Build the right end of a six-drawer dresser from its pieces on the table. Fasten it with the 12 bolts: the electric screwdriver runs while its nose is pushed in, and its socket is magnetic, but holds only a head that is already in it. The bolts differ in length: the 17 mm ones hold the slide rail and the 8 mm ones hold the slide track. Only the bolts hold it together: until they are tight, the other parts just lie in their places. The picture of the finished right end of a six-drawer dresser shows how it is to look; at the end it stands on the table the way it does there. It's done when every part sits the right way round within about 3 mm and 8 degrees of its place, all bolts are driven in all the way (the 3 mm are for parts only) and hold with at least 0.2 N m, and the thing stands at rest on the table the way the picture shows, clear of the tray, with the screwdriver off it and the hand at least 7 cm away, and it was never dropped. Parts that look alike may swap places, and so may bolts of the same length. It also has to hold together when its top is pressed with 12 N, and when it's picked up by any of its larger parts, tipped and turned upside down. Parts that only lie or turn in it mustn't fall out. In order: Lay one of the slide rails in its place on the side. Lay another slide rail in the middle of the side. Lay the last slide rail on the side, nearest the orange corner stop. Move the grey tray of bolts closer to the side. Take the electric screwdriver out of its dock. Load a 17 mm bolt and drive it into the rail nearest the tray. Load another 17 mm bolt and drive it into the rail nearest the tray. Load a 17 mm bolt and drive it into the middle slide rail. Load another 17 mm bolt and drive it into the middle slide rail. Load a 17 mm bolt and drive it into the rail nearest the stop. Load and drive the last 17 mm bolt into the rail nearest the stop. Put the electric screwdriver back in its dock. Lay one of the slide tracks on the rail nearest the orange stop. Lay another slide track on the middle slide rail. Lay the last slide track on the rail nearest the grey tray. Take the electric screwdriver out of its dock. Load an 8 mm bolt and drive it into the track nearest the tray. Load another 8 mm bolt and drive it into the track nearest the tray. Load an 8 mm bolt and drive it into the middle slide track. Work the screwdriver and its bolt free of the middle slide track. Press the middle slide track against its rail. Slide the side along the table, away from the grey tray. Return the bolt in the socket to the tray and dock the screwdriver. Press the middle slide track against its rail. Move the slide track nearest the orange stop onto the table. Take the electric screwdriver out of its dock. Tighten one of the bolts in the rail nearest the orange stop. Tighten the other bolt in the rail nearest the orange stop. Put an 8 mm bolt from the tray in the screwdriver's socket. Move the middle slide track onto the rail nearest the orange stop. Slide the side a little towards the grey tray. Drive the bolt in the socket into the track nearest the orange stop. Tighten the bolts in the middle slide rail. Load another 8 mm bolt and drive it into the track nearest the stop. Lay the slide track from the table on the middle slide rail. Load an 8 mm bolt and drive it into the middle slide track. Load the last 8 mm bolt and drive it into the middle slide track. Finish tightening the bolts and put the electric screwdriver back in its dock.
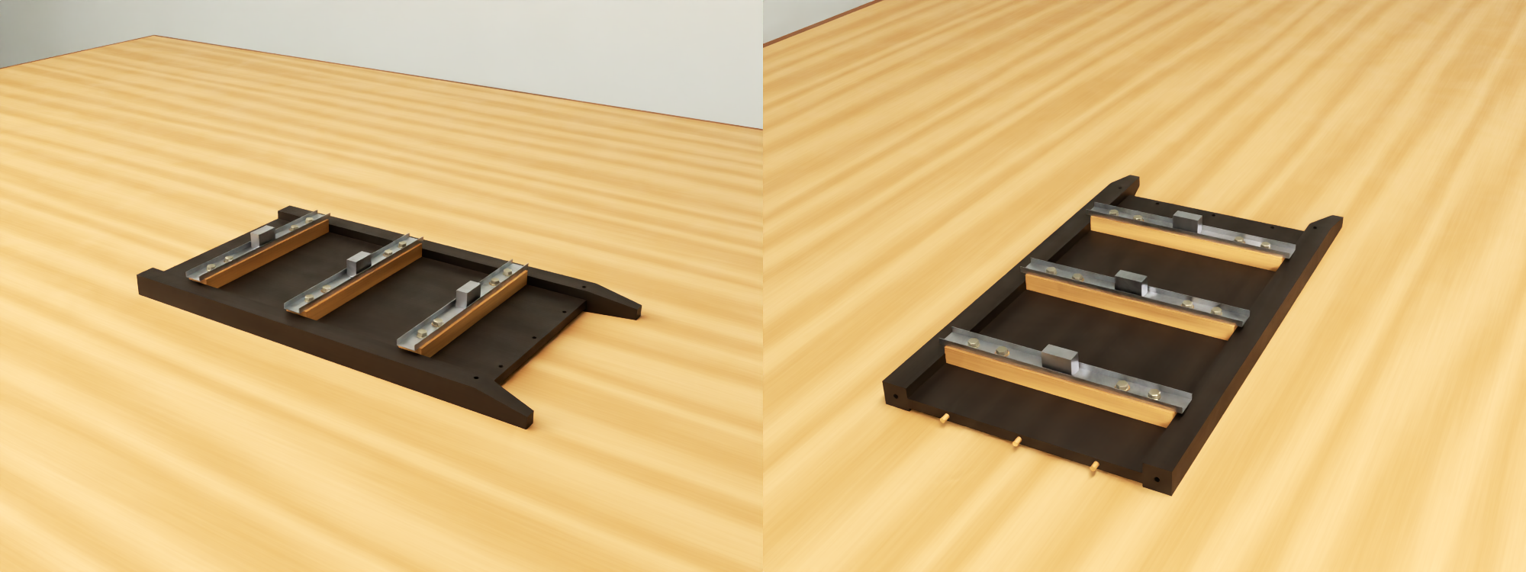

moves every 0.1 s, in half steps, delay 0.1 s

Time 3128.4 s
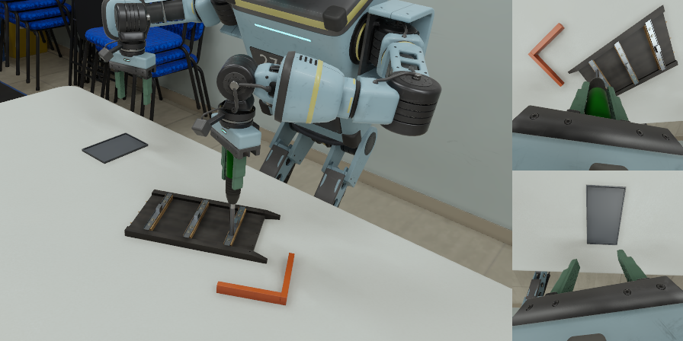C530 R426643581500600500408500540070e407607653 L495639477500600498448502585031e571588474

hold
hold
hold
hold
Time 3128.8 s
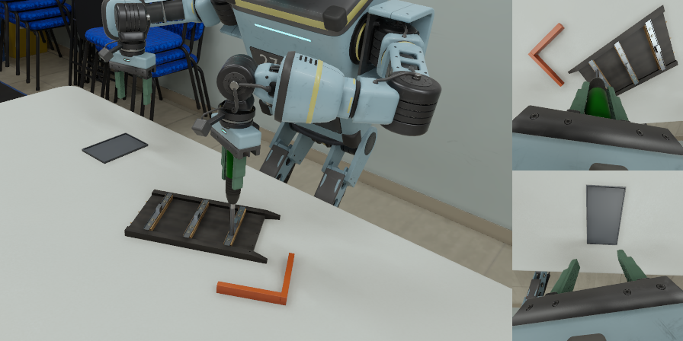C530 R426643581500600500408500540070e407607653 L495639477500600498448502585031e571588474

hold
hold
hold
hold
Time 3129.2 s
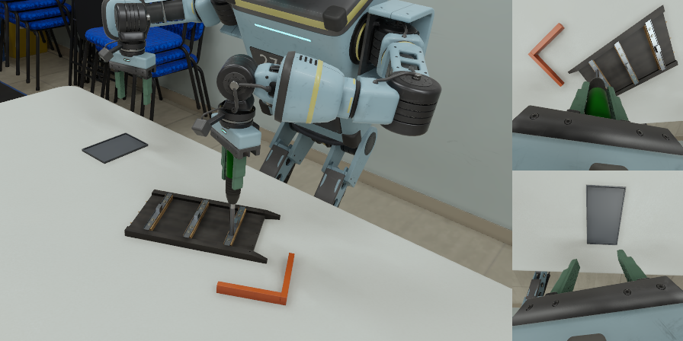C530 R426643581500600500408500540070e407607653 L495639477500600498448502585031e571588474

hold
hold
hold
hold
